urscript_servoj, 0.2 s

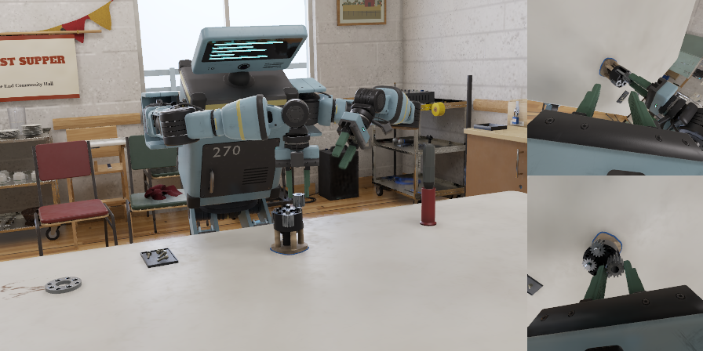R joints 122 4 -86 72 -90 95 -91, 550 27 912, 0 0 -100, 36 93 0, 31. L joints 105 65 -63 124 -84 60 -87, 486 179 979, 32 -62 -72, 47 -55 69, 50. Torso joints 355. Base. Camera 1865 -479 1247, -94 29 -20, 31 95 -5
servoj([2.1272, 0.0695, -1.4937, 1.2513, -1.5779, 1.6516, -1.5855]) # right
rq_move(182) # right
servoj([1.8247, 1.1404, -1.1006, 2.1638, -1.4632, 1.0466, -1.5117]) # left
rq_move(138) # left
set_torso([0.355])
set_base([0.000, 0.000, 0.0000])

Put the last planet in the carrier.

servoj([2.1161, 0.0707, -1.5004, 1.2543, -1.5864, 1.6405, -1.5742]) # right
rq_move(255) # right
